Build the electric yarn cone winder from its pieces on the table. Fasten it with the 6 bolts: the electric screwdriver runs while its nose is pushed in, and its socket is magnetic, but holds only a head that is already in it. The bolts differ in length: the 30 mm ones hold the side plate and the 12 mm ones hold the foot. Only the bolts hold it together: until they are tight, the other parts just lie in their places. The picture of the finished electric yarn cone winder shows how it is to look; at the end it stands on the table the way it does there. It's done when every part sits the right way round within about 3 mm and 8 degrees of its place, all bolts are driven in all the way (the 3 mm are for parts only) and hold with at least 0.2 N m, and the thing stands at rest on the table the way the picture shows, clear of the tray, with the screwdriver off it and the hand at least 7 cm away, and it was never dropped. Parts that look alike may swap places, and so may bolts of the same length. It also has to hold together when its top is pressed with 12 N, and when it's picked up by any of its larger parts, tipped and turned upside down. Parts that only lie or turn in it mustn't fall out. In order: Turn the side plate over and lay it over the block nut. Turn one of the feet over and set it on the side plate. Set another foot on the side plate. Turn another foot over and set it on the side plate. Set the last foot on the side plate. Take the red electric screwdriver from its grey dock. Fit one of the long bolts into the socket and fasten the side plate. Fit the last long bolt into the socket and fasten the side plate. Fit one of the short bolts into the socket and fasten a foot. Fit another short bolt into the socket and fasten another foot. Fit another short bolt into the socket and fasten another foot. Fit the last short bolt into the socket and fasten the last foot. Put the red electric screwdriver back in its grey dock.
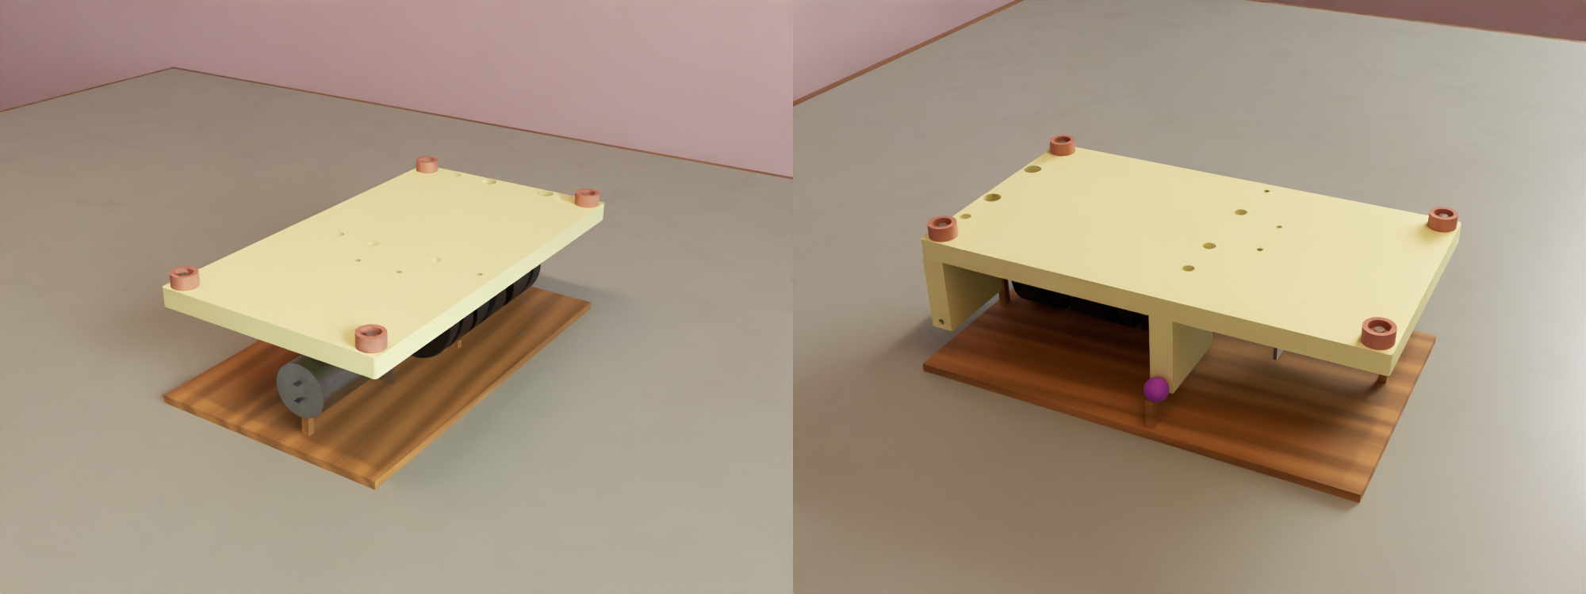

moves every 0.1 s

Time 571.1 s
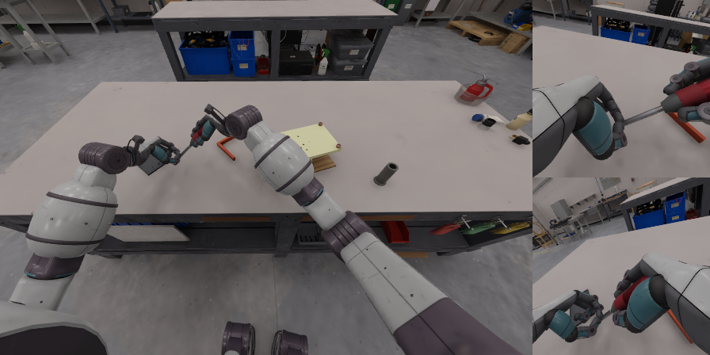C554 R432616385424563484483506598022t519535653i533577655m509578654e556625293 L410636379558579520540493409000t523449633i528434636m509446585e366628236 E508554

hold
hold
hold
hold
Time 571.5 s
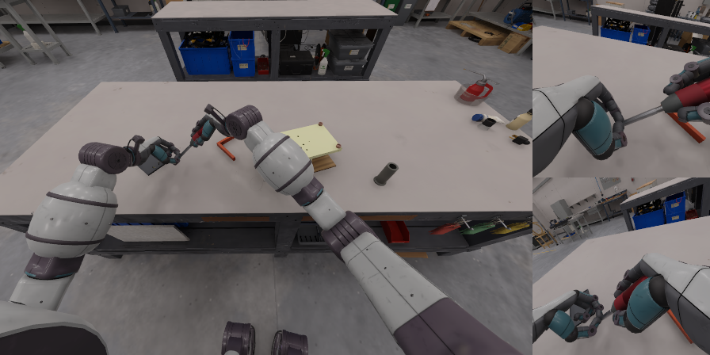C554 R432616385424563484483506598022t519535653i533577655m509578654e556625293 L410636379558579520540493409000t523449633i528434636m509446585e366628236 E508554

hold
hold
hold
hold
